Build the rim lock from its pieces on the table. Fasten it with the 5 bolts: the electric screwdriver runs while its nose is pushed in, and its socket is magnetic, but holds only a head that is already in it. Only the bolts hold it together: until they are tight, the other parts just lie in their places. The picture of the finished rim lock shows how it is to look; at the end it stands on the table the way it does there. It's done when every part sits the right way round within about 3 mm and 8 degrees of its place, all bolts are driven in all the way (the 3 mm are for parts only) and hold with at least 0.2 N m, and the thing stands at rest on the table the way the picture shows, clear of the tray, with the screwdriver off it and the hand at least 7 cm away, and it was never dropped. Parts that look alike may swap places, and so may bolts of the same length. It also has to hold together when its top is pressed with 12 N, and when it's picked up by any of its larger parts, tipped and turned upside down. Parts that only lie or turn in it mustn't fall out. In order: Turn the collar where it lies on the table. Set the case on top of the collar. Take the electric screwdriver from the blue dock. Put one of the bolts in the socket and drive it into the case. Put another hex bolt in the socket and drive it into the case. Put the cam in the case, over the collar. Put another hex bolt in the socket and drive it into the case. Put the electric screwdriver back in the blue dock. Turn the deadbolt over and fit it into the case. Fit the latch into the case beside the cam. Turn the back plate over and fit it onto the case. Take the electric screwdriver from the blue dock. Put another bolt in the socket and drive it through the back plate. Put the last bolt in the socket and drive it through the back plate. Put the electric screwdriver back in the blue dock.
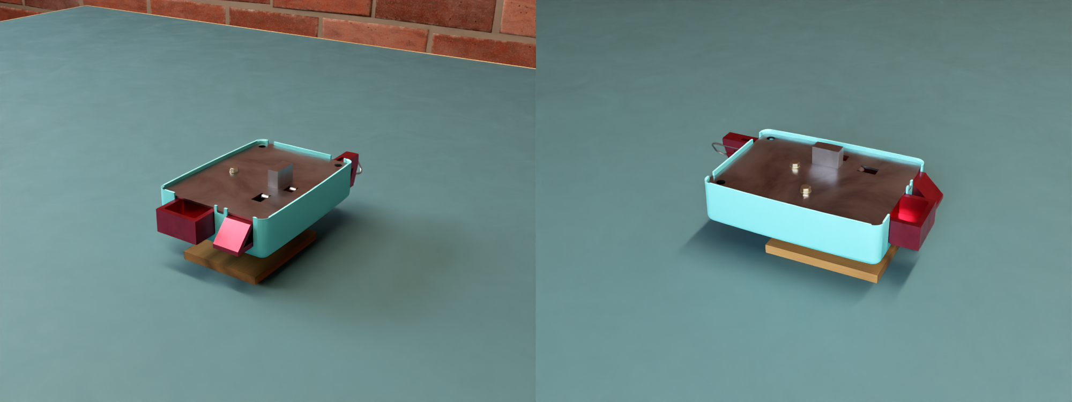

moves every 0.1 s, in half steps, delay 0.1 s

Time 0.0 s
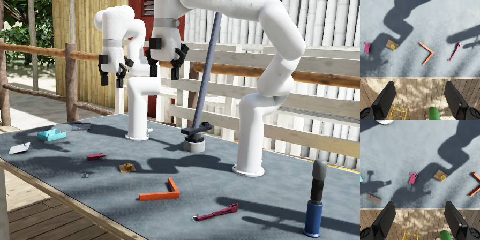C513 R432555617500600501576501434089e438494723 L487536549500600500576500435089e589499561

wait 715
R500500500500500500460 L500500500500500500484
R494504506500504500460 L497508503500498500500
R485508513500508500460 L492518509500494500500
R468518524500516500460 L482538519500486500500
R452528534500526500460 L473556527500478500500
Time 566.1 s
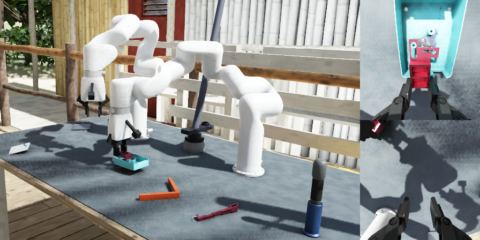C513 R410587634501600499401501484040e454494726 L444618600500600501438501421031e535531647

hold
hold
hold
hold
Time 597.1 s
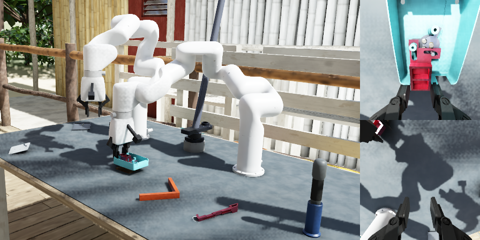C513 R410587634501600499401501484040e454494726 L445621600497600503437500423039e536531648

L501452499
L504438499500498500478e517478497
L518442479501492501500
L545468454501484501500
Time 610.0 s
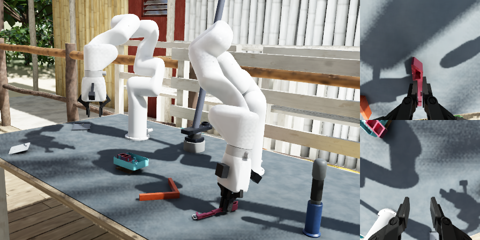C513 R412587633502600499401502487038e454494725 L538624502484598491549500413008e524508591

R566490447498518487500 L487448510503530506500
R579486437498522484500 L476448516504544510500
R583486433498524482500 L465452524506556514500
R583486430497524480500 L455462531504560516500
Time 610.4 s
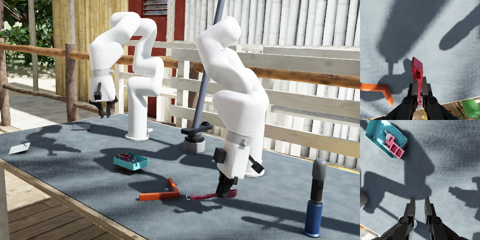C513 R429584619513599497401514504018e451492717 L534612505476597500519505402008e533502596

R584486429497524480500 L448472539503562520500
R583486430496524482500 L442478544502562521500
R584486431496526482500 L442478544500560523500
R583488433497526480500 L442478544499560524500
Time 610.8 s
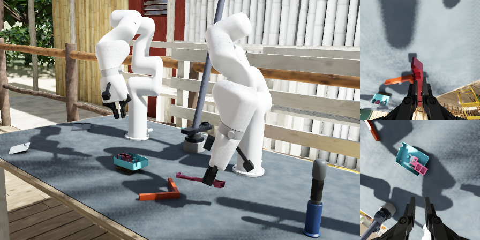C513 R445582605524597492405525519018e450490710 L524608513466593513478505403008e540498597

R580486433497524480500 L447478546499558527500
R577486436496524482500 L445482547497556528500
R577486433496524482500 L444482546495556531500
R576488437497524483500 L444482546493556533500
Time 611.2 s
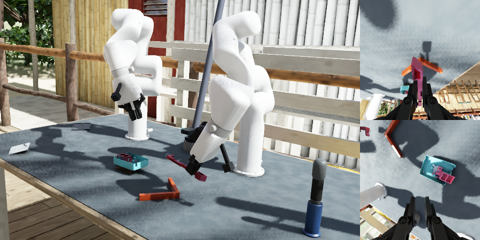C513 R463579591535592485415538536018e450490702 L512604523457586528438494422008e548495596

R567490446497520486500 L447480543493552533500
R552490459497514489500 L445480544492550534500
R531494474497510492500 L444480543490548538500
R511496486 L444480543489546540500
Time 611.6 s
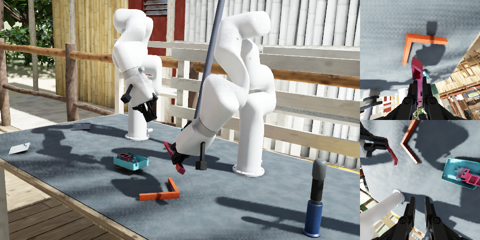C513 R477576580542588478425547546018e450491693 L498599534449575543416467457008e557492590

L445478541488546541500
R500500500 L444478546488546544500
L448478544488540544500e572506430
L447480546486540545500e560514430
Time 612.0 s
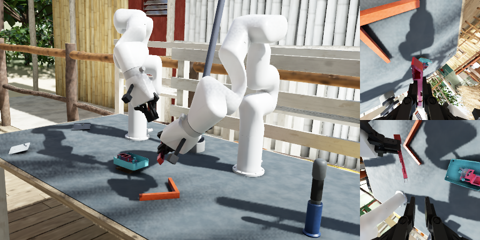C513 R477576579542588478425548546018e450491693 L488595542444563553421441486008e567491581

R500500500 L445480544485538547500
L451482536488532544500
L454482536489530540500
L465486527493524530500
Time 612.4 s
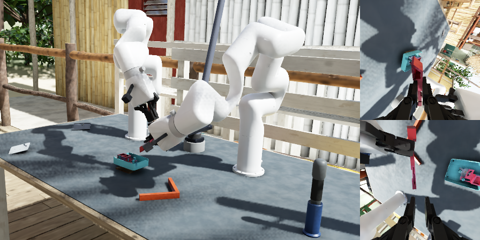C513 R477576579542588478425548546018e450491693 L476591551441549564445417513008e579496565

L479492516494514517500
L489496506497506509500
hold
hold
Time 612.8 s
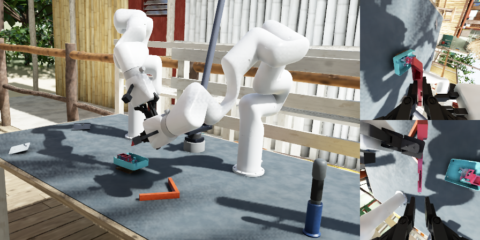C513 R477576579542588478425548546018e450491693 L472590554442545568457412521008e581500557

hold
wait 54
R503506497500502500500
R508516494
R517530491501502501500
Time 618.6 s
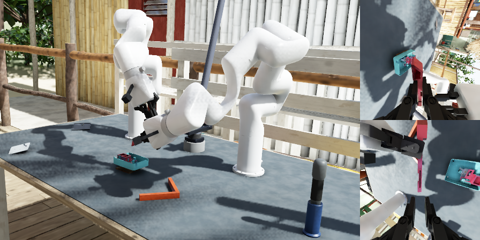C513 R477577579542588477426548547018e450491693 L472590554442545568457412521008e581500557

R520538489
R517536489
R513530490
R513520493
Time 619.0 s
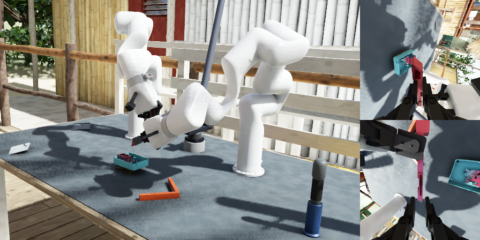C513 R481584577541588478426547548018e451491688 L472590554442545568457412521008e581500557

R510514496
R504508499
hold
hold
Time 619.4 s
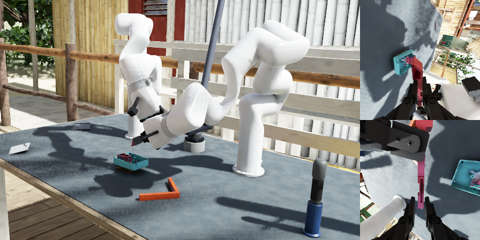C513 R483588576541588478426547548018e451492685 L472590554442545568457412521008e581500557

R499500499500502500481
hold
R500500500
hold
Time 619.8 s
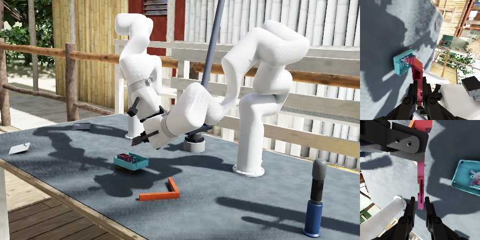C513 R483588576541588477426547548018e451492685 L472590554442545568457412521008e581500557

hold
L500500500
hold
hold
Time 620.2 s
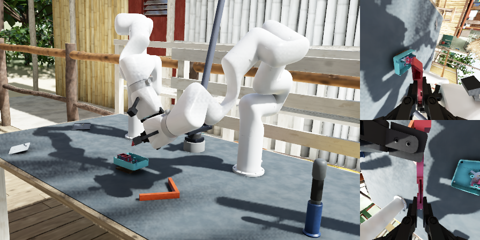C513 R483588576541588477426547549009e451492685 L472590554442545568457412520008e581500557

hold
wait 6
L500500500499500501514
L500500500499500501509
hold
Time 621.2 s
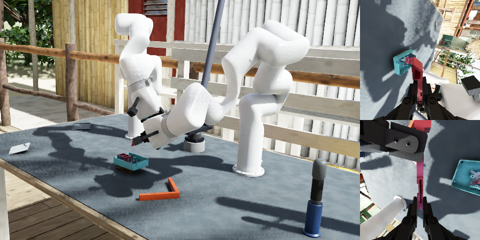C513 R483588576541588477426547549009e451492685 L472590554442544568457412521009e581500557

hold
hold
hold
hold
hold
